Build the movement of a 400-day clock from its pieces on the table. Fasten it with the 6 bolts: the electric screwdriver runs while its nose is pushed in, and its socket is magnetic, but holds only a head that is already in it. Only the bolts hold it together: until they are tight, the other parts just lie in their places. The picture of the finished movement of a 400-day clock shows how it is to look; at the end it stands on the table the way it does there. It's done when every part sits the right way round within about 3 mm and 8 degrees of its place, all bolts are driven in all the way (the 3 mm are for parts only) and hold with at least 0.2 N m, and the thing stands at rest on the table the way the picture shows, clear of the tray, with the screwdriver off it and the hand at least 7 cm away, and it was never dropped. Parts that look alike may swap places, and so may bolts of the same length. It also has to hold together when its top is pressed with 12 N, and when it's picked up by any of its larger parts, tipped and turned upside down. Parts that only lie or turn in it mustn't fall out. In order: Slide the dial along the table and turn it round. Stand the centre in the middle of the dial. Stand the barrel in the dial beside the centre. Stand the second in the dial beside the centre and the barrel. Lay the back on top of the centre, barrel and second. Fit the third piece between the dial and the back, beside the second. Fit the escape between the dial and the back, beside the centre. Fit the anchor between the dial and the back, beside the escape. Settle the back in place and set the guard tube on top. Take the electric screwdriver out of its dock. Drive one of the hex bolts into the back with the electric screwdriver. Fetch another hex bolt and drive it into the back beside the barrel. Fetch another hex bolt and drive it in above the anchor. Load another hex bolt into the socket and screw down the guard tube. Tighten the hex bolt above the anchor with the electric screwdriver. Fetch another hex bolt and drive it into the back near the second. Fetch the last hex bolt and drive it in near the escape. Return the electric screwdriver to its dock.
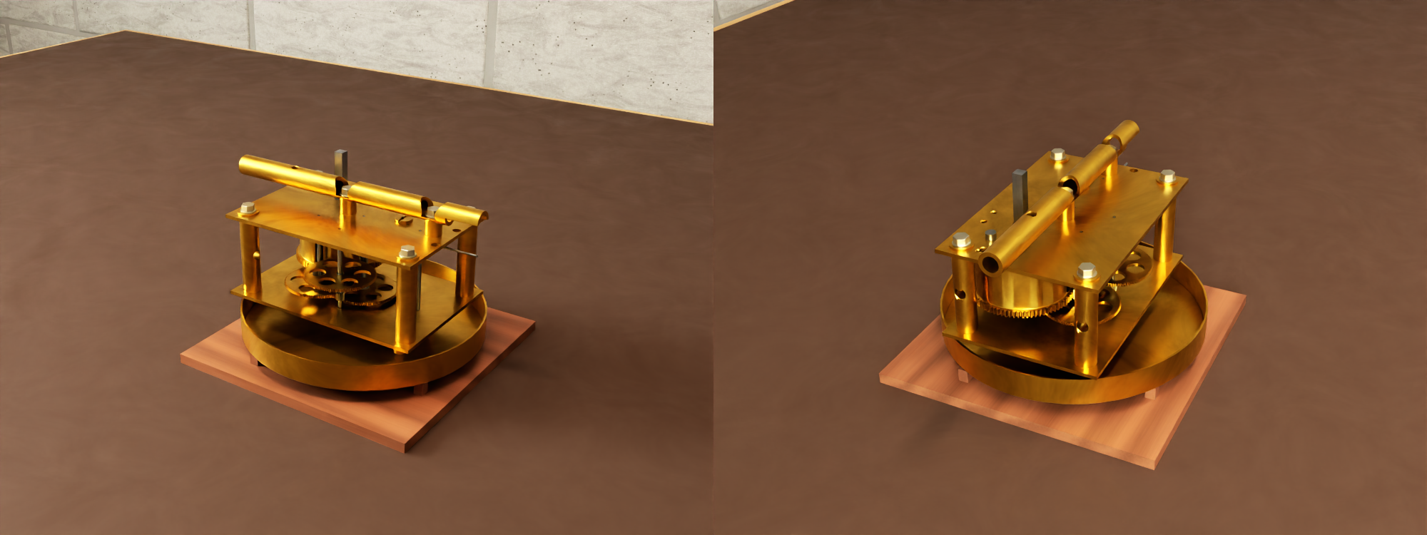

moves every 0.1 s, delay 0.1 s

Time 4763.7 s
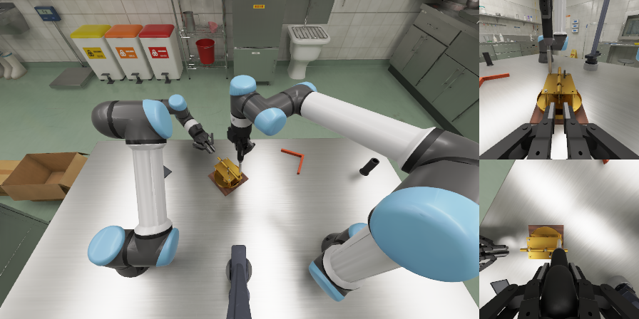C553 R502651373498600500564501423034 L466689404563521425423500436012

hold
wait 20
R500502499
R500503499
R500503500
R500503500
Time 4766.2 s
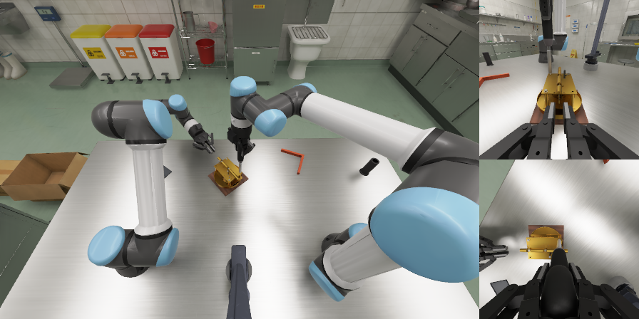C553 R503651373498600500564501423034 L466689404563521425423500436012

R500503500
hold
R500503500
R500504500
hold
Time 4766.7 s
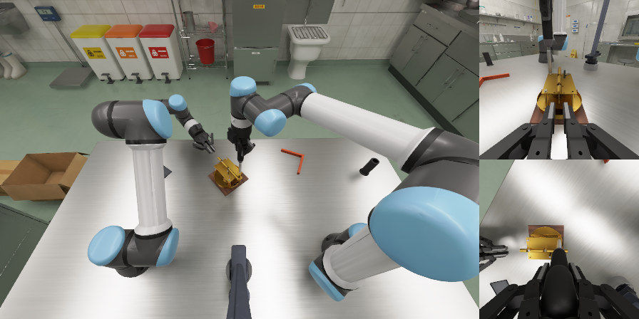C553 R502652373498600500564501423034 L466689404563521425423500436012

hold
hold
R500504500
hold
hold
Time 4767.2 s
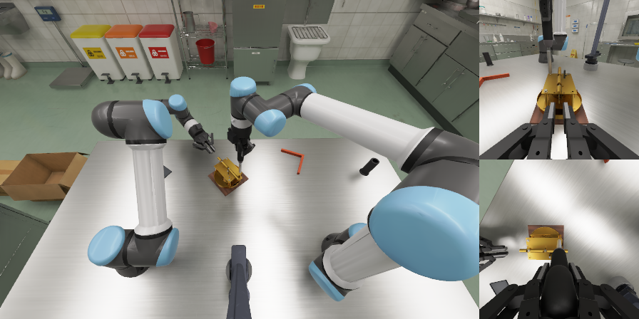C553 R502652373498600500564501423034 L466689404563521425423500436012

hold
R500504499
hold
hold
hold
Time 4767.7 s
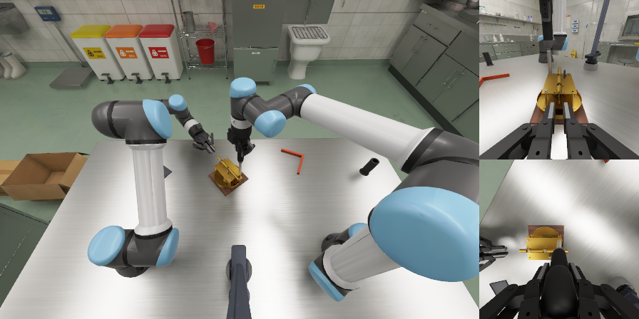C553 R502652373498600500564501423034 L466689404563521425423500436012

R500504500
hold
hold
hold
R500504500
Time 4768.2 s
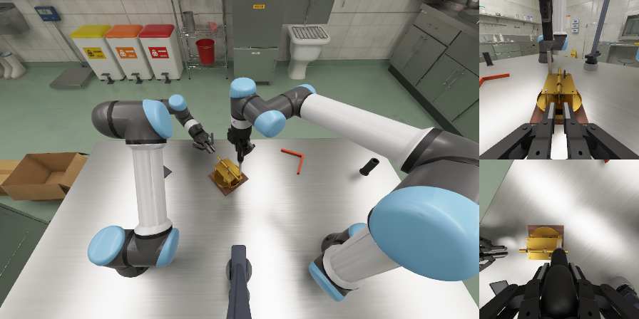C553 R502652373498600500564501423034 L466689404563521425423500436012

hold
hold
hold
hold
R500504500
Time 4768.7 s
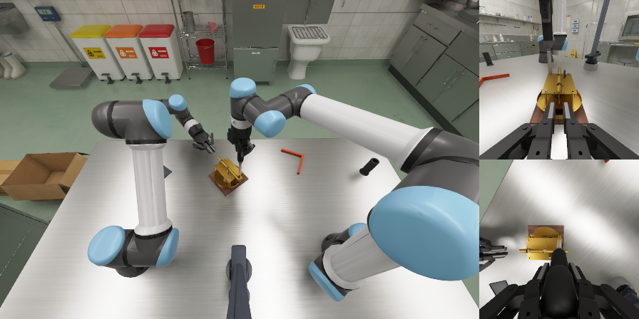C553 R502653373498600500564501423034 L466689404563521425423500436012

hold
hold
hold
hold
hold
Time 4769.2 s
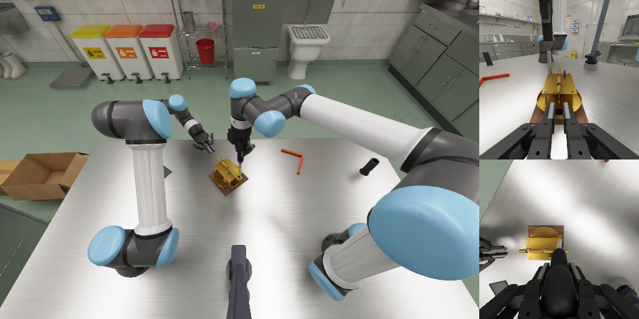C553 R502653373498600500564501423034 L466689404563521425423500436012

R500504500
hold
hold
hold
hold
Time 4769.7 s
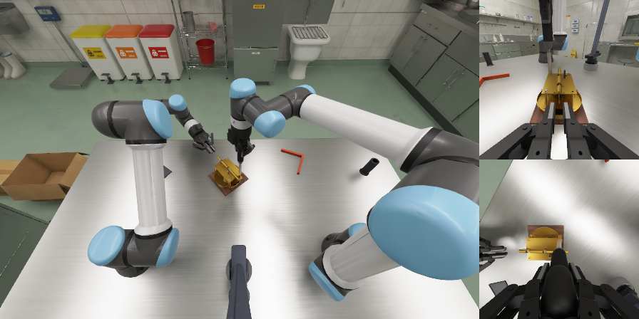C553 R502653373498600500564501423034 L466689404563521425423500436012

hold
hold
hold
hold
hold
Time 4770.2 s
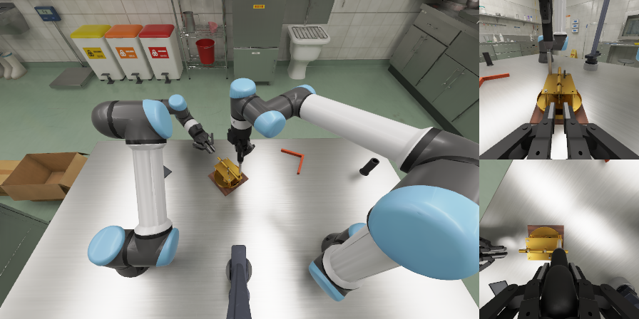C553 R502653373498600500564501423034 L466689404563521425423500436012

hold
hold
hold
R500504499
hold
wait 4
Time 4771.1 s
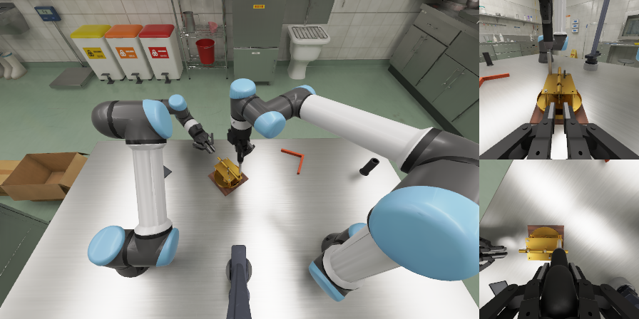C553 R502653373498600500564501423034 L466689404563521425423500436012

R501504500
hold
hold
hold
hold
hold
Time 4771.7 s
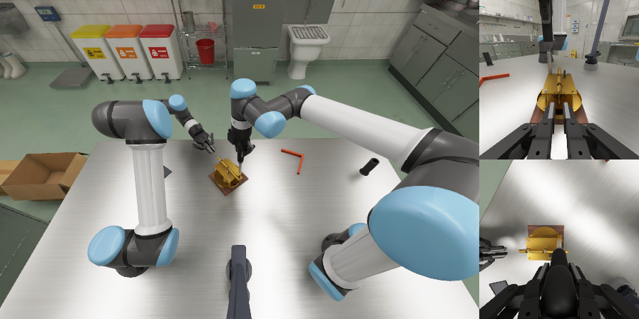C553 R503653373498600500564501423034 L466689404563521425423500436012

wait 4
R500503500
R500500500
R500498500
R500497500
R501496500
R501494500
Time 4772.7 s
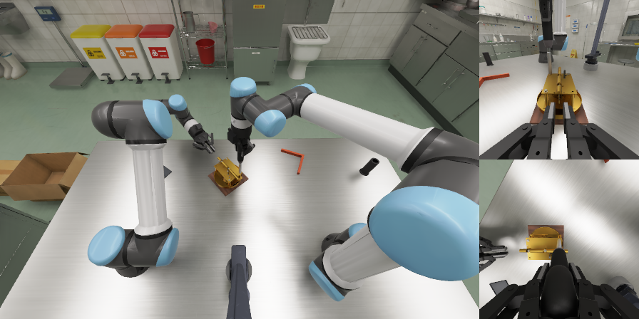C553 R503652373498600500564501423034 L466689404563521425423500436012

R501493500
R500495500
hold
hold
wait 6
R500498500 L499500500501501500503
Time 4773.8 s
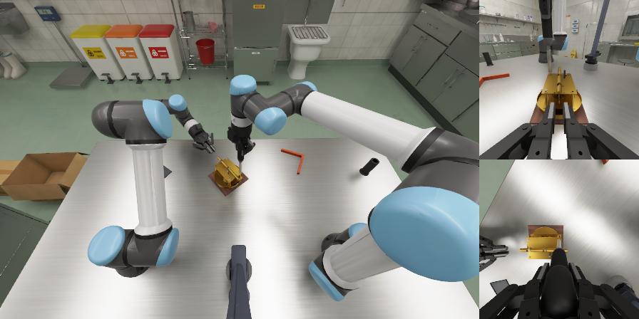C553 R503651373498600500564501423034 L466689404563521425423500436012

R500489500 L491501497506502499503
R499478500 L481501494513503497503
R489472508 L470501491520505496496
R476471517 L462501488526508496500
R466475525 L460501487528509497500
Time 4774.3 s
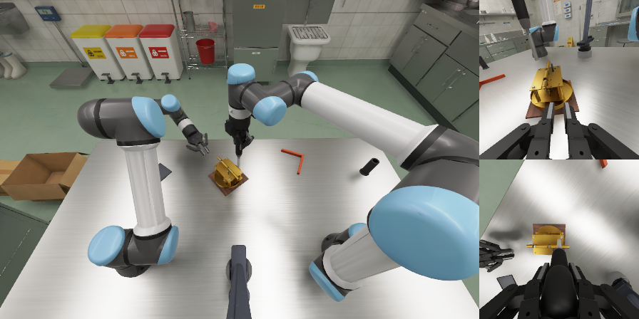C553 R499641375498600500564501423034 L455689401559535428420518443010

R461478529 L458502487528509499500
R460481531501500500500 L457503488529510501500
R461482530 L456503488529511502500
R467485526 L456504488528512504500
R474489521 L455505488527512507500
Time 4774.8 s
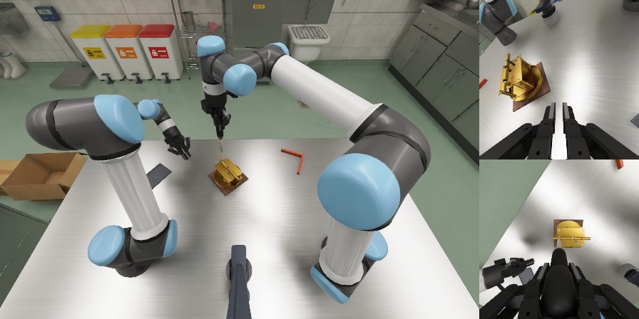C553 R479630391499600500564501423034 L432691394549567445413542474011

R481491515 L455503487527512509500
R487493510 L454502486527513511500
R493495505 L454501484525513513500
L454500483524512515500
L453499481523512517500
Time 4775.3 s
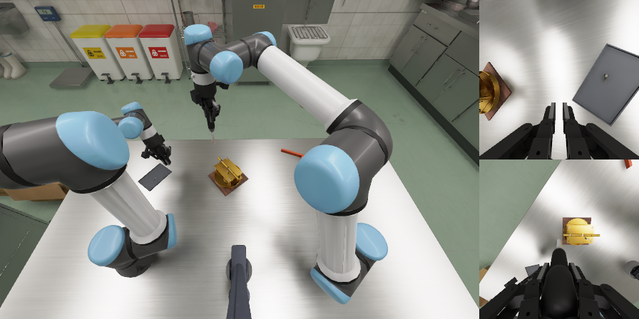C553 R471627397499600500564501423034 L408692387526593475405530513011

R500499500 L455498480521511519500
L467505484515508516500
L482515490508504510500
L493519496503502505500
R500499500 L499517500
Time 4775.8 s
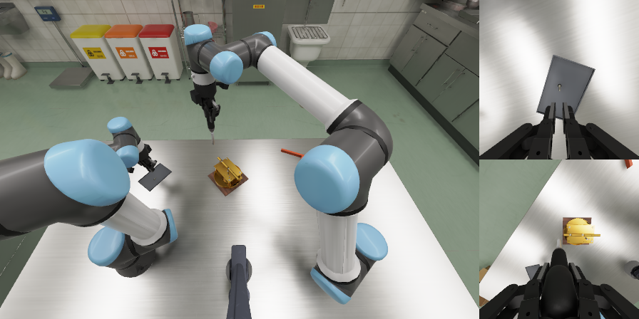C553 R471627397499600501564501423034 L391696379502600500405502531011

L501510501
L500504500
hold
hold
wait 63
L501507500500501500500
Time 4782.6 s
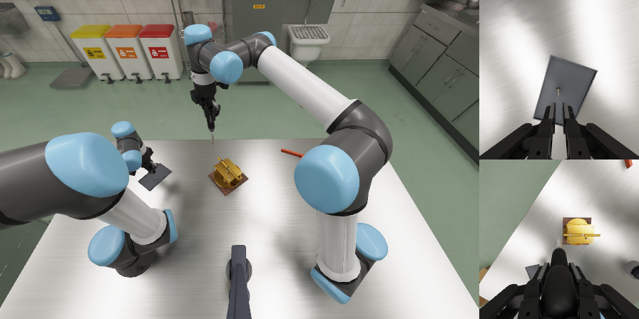C553 R471627397499600501564501423034 L391700379500600500405500531011

L502516501500503501500
L501520501501503501500
L501519500501502500500
L501516500501501500500
L500512500
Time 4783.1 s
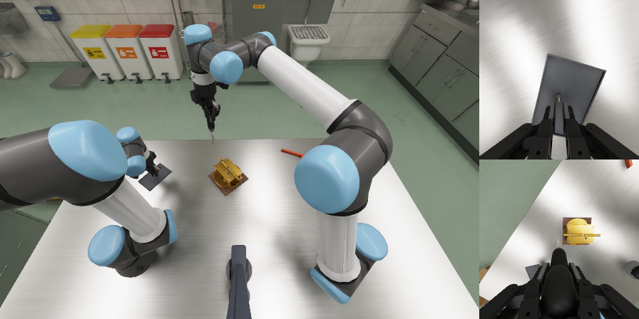C553 R471627397499600501564501423034 L392708379500600501406499535011

L500509499
L500506499
L500504500
hold
hold
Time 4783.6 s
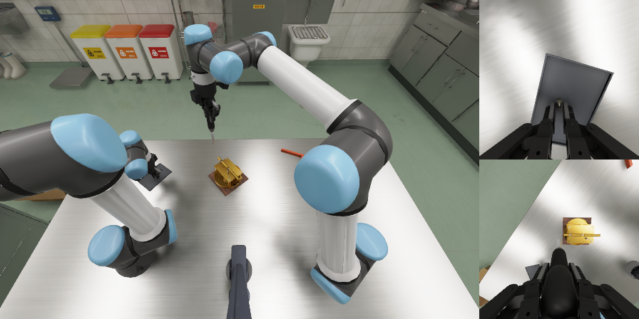C553 R471627397499600501564501423034 L391711379500600501406499535011

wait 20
L500502500500500500495
L500502500500500500495
L500502500500500500495
hold
hold
hold
hold
hold
hold
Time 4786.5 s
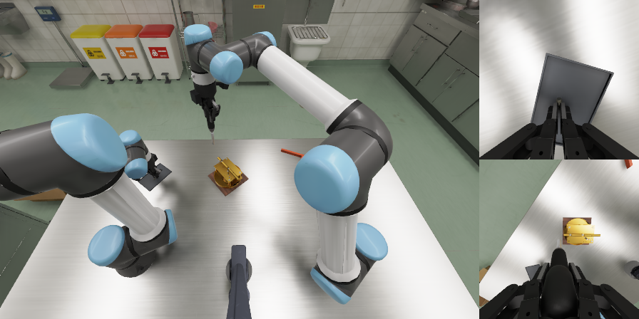C553 R471627397499600501564501423034 L392711379500600501406499535003

hold
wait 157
R500500501500499500500 L500501500
R498504503500490499500 L500492500
R496509505500479499500 L501482502
R494511506500474500500 L512482511494497494500
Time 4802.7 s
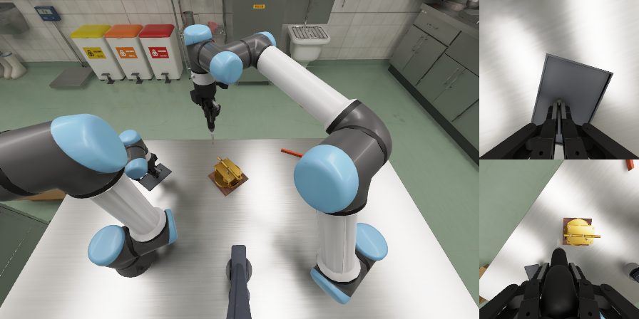C553 R471627397499600501569501427034 L392710379500600500406499535003

R494510507500474500500 L527488520487492487500
R494510506500475500500 L537493524481489484500
R495509506500477500500 L541495524479488484500
R497504504500486500500 L542495522478488485500
L543494520477487487500
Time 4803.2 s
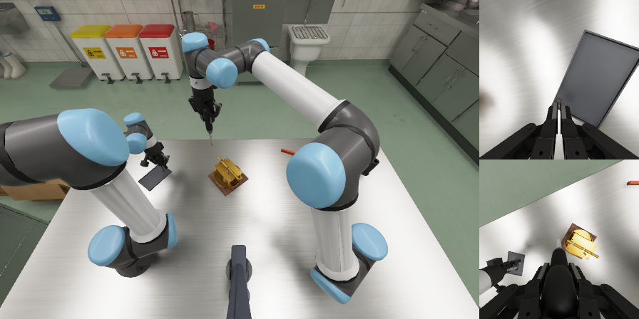C553 R468633401500600500594501466034 L406704389520596478405524518003

L542492518476487489500
L542490517474487491500
L541489515474488493500
L541487514473488494500
L540486513473488496500
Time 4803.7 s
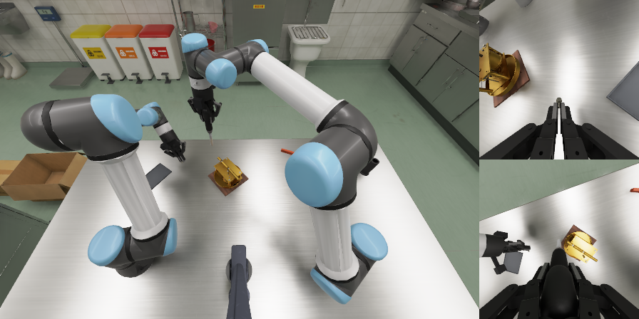C553 R468634401500600500595500470034 L428699398543574448410540481003

L539485513473488498500
L539485513472489499500
L539485514471490501500
L538485514472491502500
L537486512473492503500
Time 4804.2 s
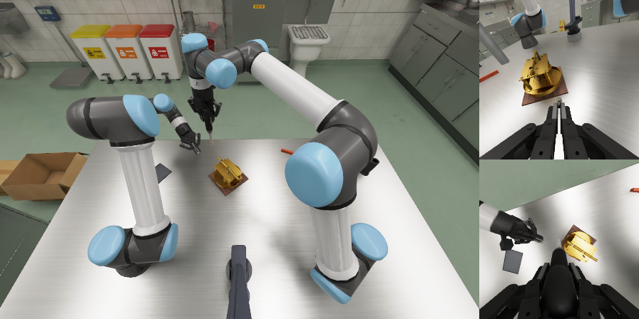C553 R468634401500600500595500470034 L449691405556542429418522448003

L532492504479494502500
L525499495487496501500
L517502490
L511503489498499500500
L506502493
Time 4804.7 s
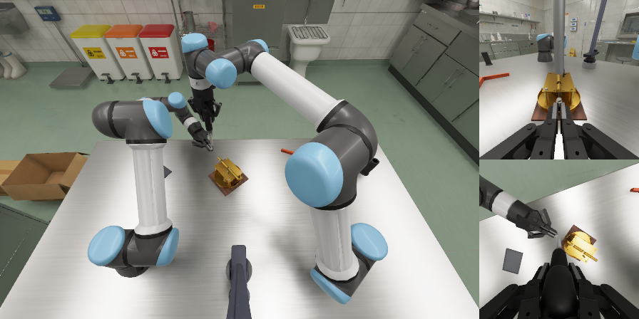C553 R468634401500600500595500470034 L465688406561523424422500437003

hold
hold
hold
hold
hold
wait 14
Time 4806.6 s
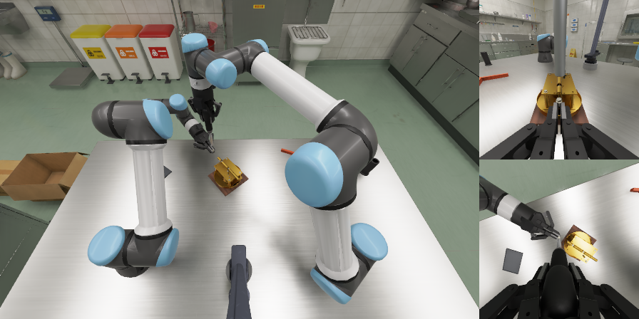C553 R468634401500600500595500470034 L466689404562522425423500437003

hold
hold
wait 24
R500503500
R500510500
R500514500
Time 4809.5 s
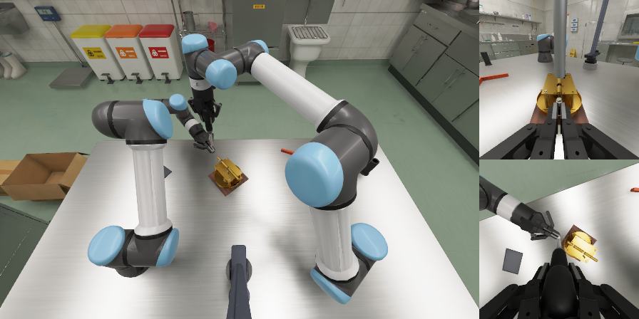C553 R468635401500600500595500470034 L466689404562522425423500437003

R500513501
R501510501
R500508501
R499505501
R499504500 L500499500
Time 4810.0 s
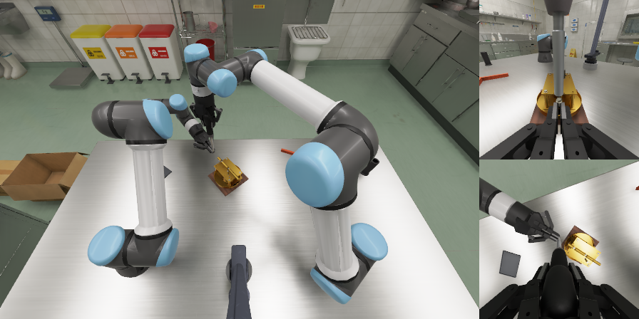C553 R468641401500600500595500470034 L466689404562522425423500437003

R500503500
hold
hold
hold
hold
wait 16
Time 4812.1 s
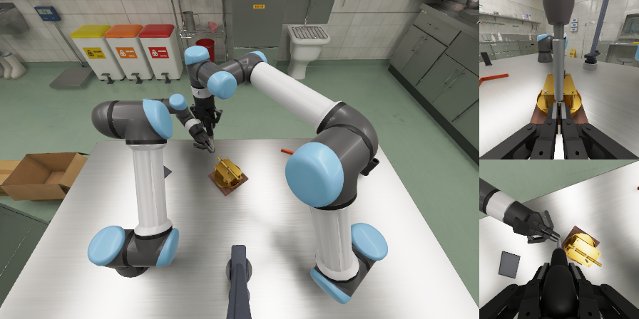C553 R468643401500600500595500470034 L466688404562522425423500437003

hold
hold
R500499499501500500500
R501499497502500500500
R501498497
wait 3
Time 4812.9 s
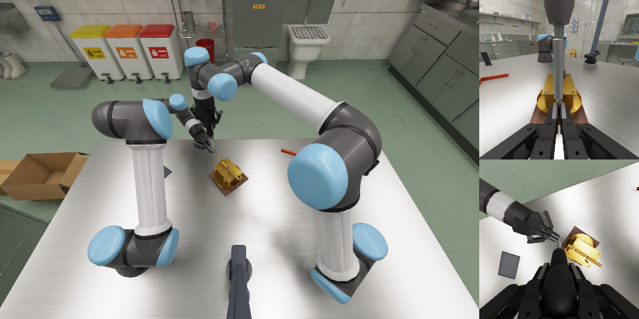C553 R468642401500600502595501470034 L466688404562522425423500437003

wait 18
R500500500
hold
R500501500
R500501500
R500501500
R500501500
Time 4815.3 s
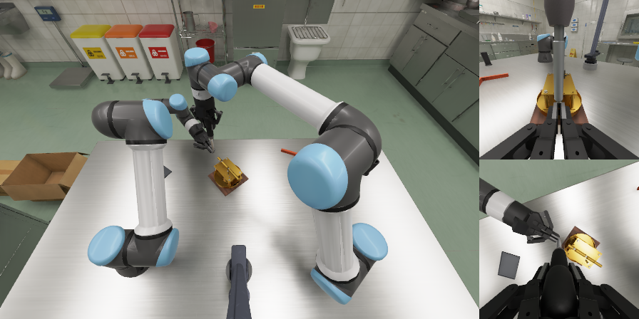C553 R468643401500600502595501470034 L466688404562522425423500437003

R500502500
hold
hold
hold
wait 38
R499502500500502500500
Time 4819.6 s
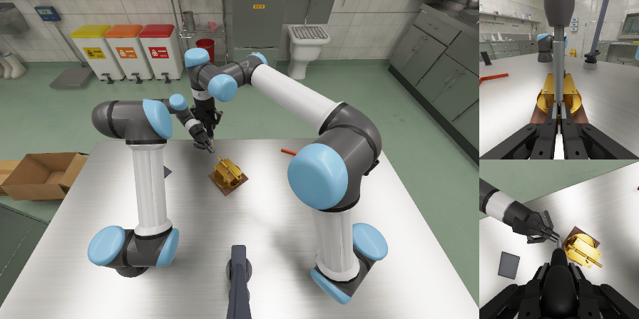C553 R468643401500600502595501470034 L466689404562522425423500437003

R499502500500509500500
R499502500500515500500
R499501500500518500500
R499501500500518500500
R499501500500518500500
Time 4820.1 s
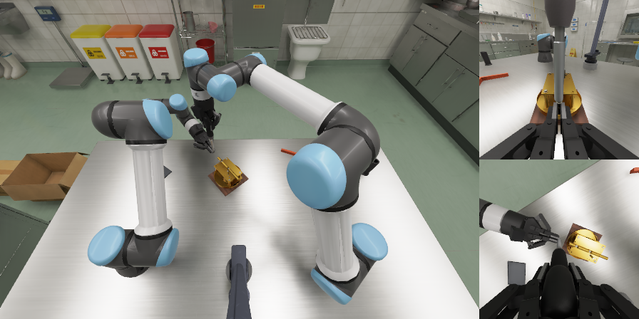C553 R468643401500600502586500450034 L466689404562523425423500437003

R499501501500514501500
R500501501500504501500
hold
R500501500501505500500
R499501500501513500500
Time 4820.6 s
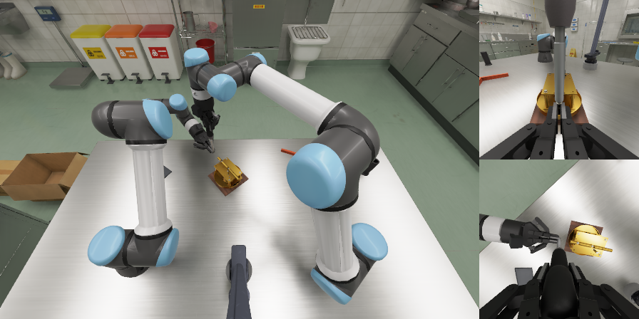C553 R468643401500600501578501437034 L466689404562522425423500437003

R499500500500518500500
R500499500500516500500
R500499499500506500500
R500499499500499500500
hold
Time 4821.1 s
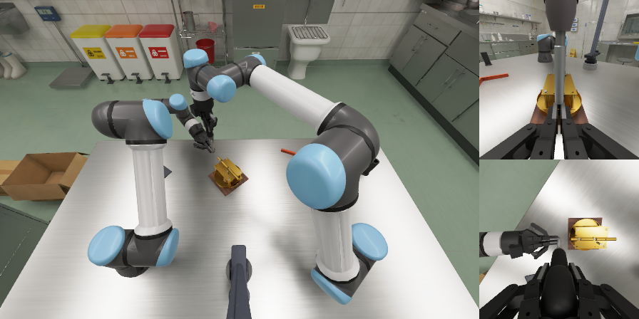C553 R467644401500600502563501422034 L466688404562522425423500437003

hold
hold
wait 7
L500501500500500500506
hold
hold
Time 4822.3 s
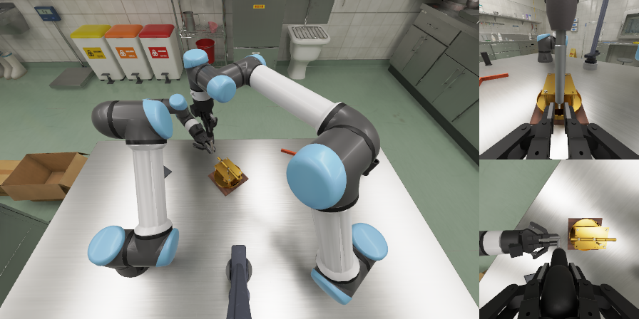C553 R467644401500600502564501423034 L466689404562522425423500437012

hold
hold
hold
hold
hold
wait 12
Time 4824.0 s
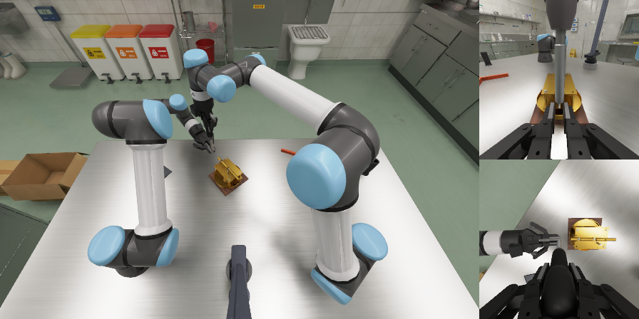C553 R467644401500600502564501423034 L466689404562522425423500437012

hold
hold
hold
hold
hold
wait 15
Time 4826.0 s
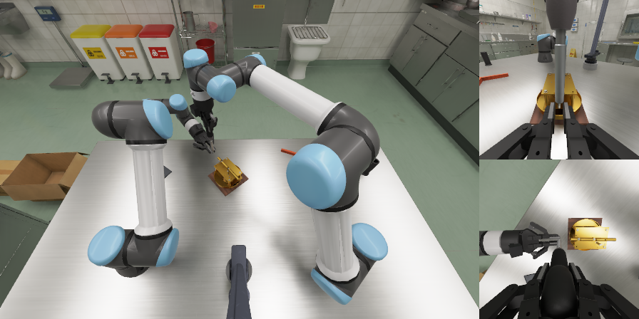C553 R467644401500600502564501423034 L466689404562522425423500437012

hold
hold
hold
hold
hold
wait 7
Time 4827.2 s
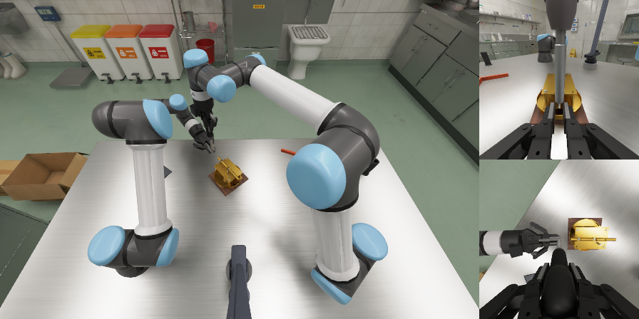C553 R467644401500600502564501423034 L466689404562522425423500437012

hold
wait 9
R500493500
R500485498
R502484489
R506492475
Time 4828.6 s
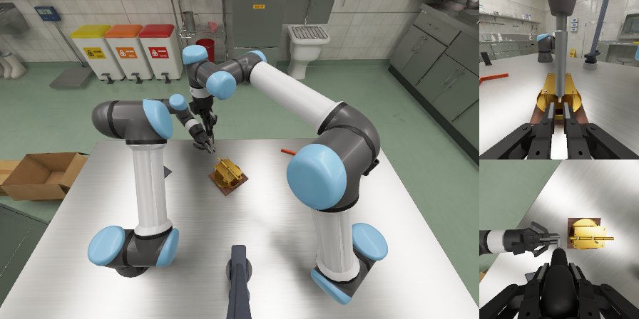C553 R467640400500600502564501423034 L466689404562522425423500437012

R509497467499500500500
R510499465
R508504471
R504512483
R502516492499500500500
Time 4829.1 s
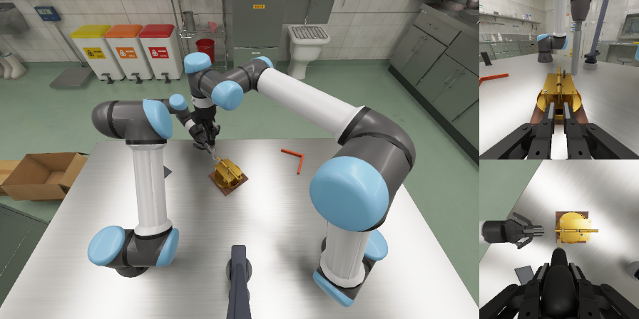C553 R472641384500600501564501423034 L466689404562522425423500437012

R500514497
R500508499
R500503500
hold
hold
